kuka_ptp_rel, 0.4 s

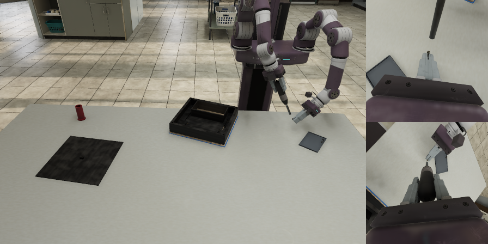R joints -9 7 54 84 52 36 -2, 436 -22 249, 9 48 -87, 51 73 46, 35. L joints 10 53 42 76 85 45 0, 452 96 70, 16 -69 -71, -99 -8 -15, 2. Torso joints 782. Base. Camera 1685 -453 877, -82 -5 -56, -6 100 0

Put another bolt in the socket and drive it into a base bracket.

R: PTP_REL {A1 -0.07, A2 0.03, A3 -0.04, A4 -0.02, A5 -0.01, A6 -0.01, A7 0.09}
R: GRIP(24.9)
L: PTP_REL {A1 -0.35, A2 -0.56, A3 0.12, A4 0.40, A5 0.30, A6 -0.05, A7 0.06}
L: GRIP(0.0)
